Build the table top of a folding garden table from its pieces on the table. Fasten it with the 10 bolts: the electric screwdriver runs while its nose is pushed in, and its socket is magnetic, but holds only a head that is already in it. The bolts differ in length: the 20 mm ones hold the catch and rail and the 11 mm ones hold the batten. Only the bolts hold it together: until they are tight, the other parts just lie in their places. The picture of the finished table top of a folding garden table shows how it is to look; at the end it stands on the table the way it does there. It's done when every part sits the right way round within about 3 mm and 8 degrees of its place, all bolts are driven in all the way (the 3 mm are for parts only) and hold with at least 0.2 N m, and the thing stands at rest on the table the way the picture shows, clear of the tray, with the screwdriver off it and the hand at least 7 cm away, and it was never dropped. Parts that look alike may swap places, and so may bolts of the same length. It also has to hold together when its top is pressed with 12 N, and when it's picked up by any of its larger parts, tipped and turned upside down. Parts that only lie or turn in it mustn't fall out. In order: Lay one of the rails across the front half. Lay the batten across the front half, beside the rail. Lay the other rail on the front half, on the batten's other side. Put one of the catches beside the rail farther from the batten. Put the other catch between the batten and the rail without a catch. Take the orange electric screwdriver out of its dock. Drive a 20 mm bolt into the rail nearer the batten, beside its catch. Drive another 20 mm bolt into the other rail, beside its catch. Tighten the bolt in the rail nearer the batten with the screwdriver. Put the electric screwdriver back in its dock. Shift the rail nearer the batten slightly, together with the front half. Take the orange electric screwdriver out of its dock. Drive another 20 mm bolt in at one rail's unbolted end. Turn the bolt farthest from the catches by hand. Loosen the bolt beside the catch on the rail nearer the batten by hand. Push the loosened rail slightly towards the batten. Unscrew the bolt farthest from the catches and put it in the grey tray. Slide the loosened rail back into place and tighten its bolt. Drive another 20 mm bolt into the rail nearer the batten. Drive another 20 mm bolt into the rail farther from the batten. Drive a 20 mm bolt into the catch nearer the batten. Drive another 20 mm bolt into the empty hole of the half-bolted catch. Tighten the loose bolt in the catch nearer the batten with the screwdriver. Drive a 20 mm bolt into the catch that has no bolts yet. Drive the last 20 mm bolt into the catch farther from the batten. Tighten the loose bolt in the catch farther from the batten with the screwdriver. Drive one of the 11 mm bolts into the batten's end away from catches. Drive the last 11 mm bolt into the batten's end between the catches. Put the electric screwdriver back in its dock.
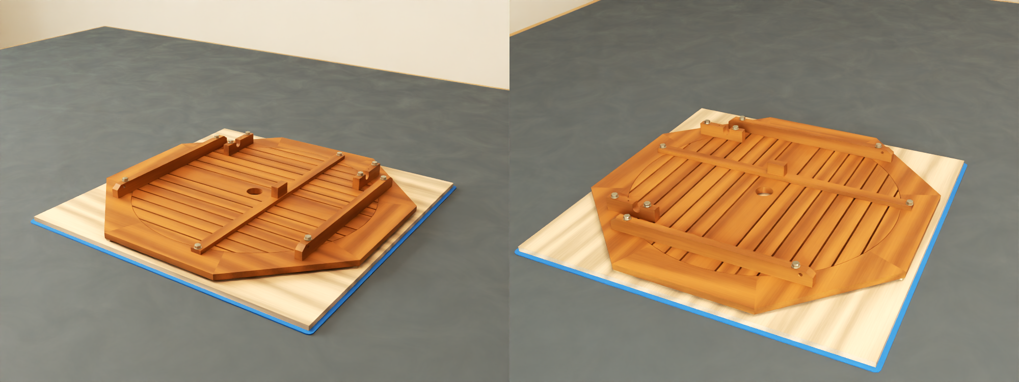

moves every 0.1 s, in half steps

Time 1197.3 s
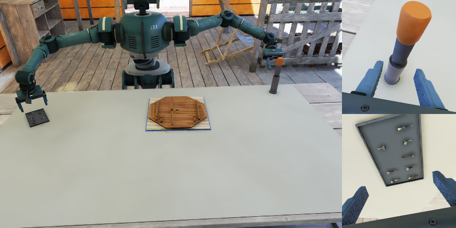C535 R316689544481594529417500445107e331622602 L656668611503562421400499496052e585609675

L502516456
L502510462
L502506468
L501504478
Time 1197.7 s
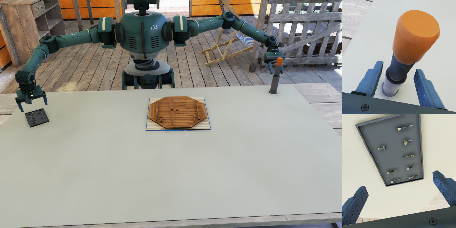C535 R316689544481594529417500445107e331622602 L656670603503562421400499496052e587611671

L503502486
hold
L500500498
L500500500500500500460
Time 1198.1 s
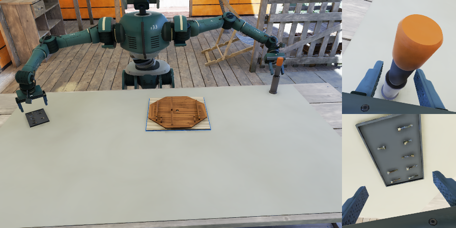C535 R316689544481594529417500445107e331622602 L656670602503562421400499496051e587611670

L500500500500500500460
L500500500500500502460
L500500500500500500462
L500500500500500500500
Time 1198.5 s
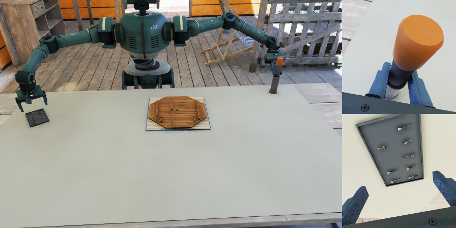C535 R316689544481594529417500445107e331622602 L656670602503562421400499496029e587611670

hold
hold
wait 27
Le498506506
Le495518512
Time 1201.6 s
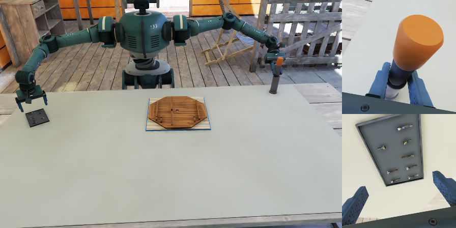C535 R316688544481594529417500445107e331622602 L656670602503562421400499496029e587612670

R500502500 Le495526514
Le493530514
Le493528514
Le493530512
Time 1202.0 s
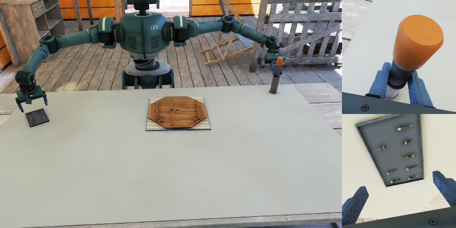C535 R316689544481594529417500445107e331623602 L656670602503562421400499495029e586617673

Re500494500 Le493534512
hold
hold
hold
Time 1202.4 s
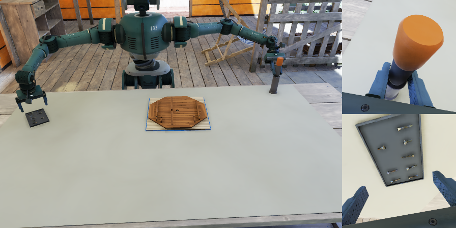C535 R316689544481594529417500445107e331622602 L656670602503562421400499495029e586621674

hold
hold
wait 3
Le498512504
Re500500500
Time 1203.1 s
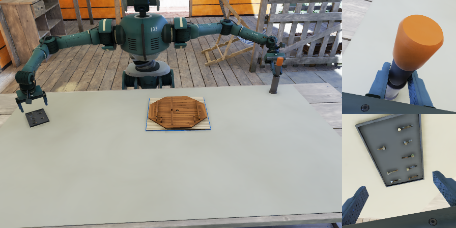C535 R316689544481594529417500445107e331623602 L656670602503562421400499495029e586622674

Le496522504
R500498498500498498460 L498498500
R498502500502490496460 L498490500
R498498496502480494460 L500478500e498500502
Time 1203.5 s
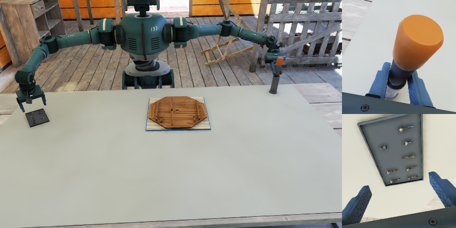C535 R316689543482594529420502440091e331622602 L656669602503562422400499496029e585625675

R500500494503468488460 L500460500
R500504492505454484460 L500448500
R500504492507444480460 L500438500
R500502492507440480460 L498432500
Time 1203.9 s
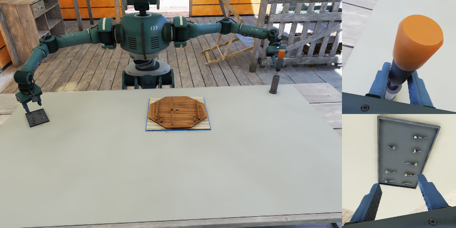C535 R316689542484595526447514416055e332622601 L656658602503562422400499496029e585621676

R500502490507440480460 L498432500
R500502490507438480460 L498434498
R502502490507438480467 L500432498
R502502492507438482500 L498428498498502500500
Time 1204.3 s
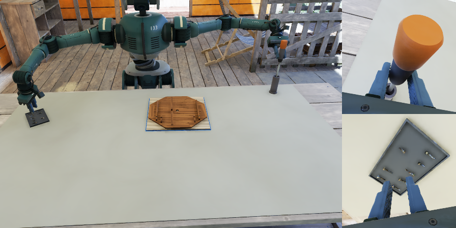C535 R317689540486596524493524403019e332622601 L656643601502562421400499496029e585616676

R500502492505438482500 L492424498498504500500
R500502492505438482500 L482422495500508500500
R500502490505438482500 L470420493500512500500
R500500490503438482500 L457422488498514500500
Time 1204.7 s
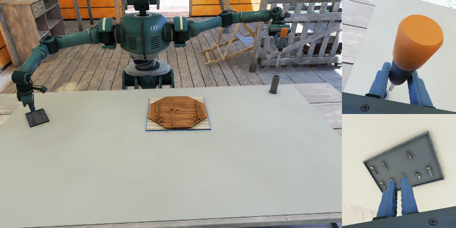C535 R317690538488597522541525412008e332622600 L651626600497562421400499503029e585610675

R500500490503438484500 L441430483498516500500e494488508
R500502492503438486500e502496496 L429438479498518500500
R502502490503438486500 L419448476500518500500e489492520
R502502490503438484500 L413458474500518500500
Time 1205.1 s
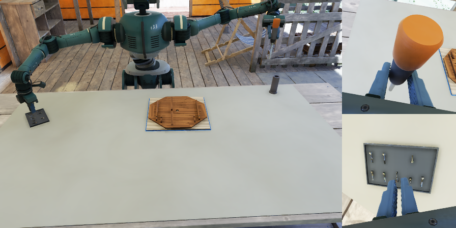C535 R318690536490598519578520441008e332622600 L635614595487562423401499516029e583607678

R500504492503438486500 L409468474498516500500
R500500492503438486500 L407472472498516502500
R500500492503436486500 L405476473500518502500
R500502490501436488500 L405480471500518500500
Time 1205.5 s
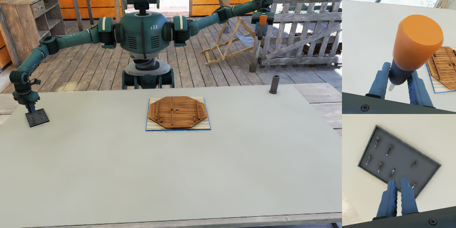C535 R318690535492598516598511485008e333622599 L614608589477562425404499528029e580606682

R500502490501436488500 L405484469498518500500
R500500492501436488500 L405486469498518502500
R500500490501438488500 L405490469500518502500
R500502492498438490500 L403492469500518500500
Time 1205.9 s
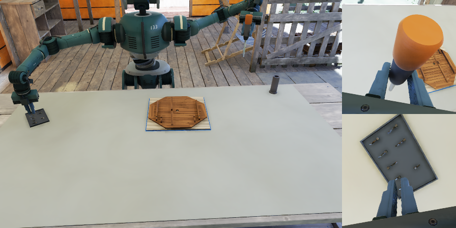C535 R318690533494599513595502531008e333623598 L593606582467562428408499540029e579606683

R500502492498438490500 L401496473500516500500
R500500492498438492500 L401500475498516500500
R500500490498436492500 L403502475498518502500
R500502490498436492500 L405502473500518502500
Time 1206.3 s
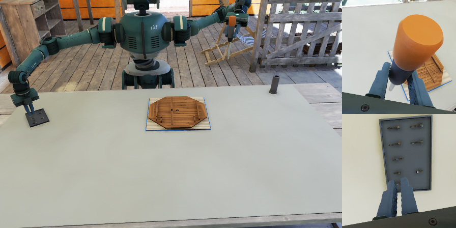C535 R318690531495599509570497572008e333623599 L572606576459561433414499552029e580606682

R500502490498436492500e502494494 L407502472500516500500
R500502490498436492500 L405504471500516500500e520502465
R502502490498436494500e500498498 L405508471500518502500
R502504492498436494500 L405510471498518502500
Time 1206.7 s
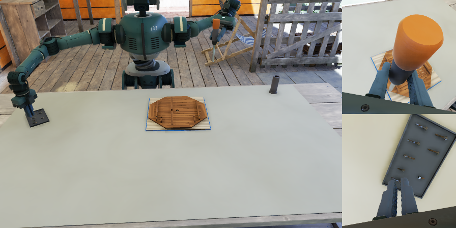C535 R318691529496600506528495596008e333623598 L551608570450562439422498562029e584606674

R500500492496436494500 L405504473498518500500
R500506494496436496500 L403504475498518500500
R502506492496436496500 L405508473500516502500
R502506492496438496500 L407512472500516502500
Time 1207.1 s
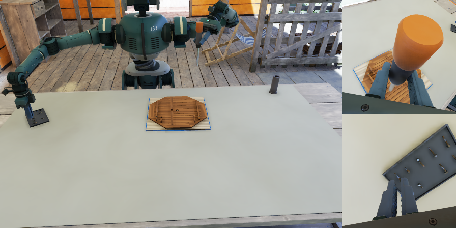C535 R318692527499600502480498598008e333623598 L530610564443562446430498572029e590607660

R500508494496442498500 L407514472500518500500
R500512496496446498500 L405516471498518500500e519562361
R500516498496458498500 L405518471498516502500e499572350
R500518500498474500500 L405516471498516502500
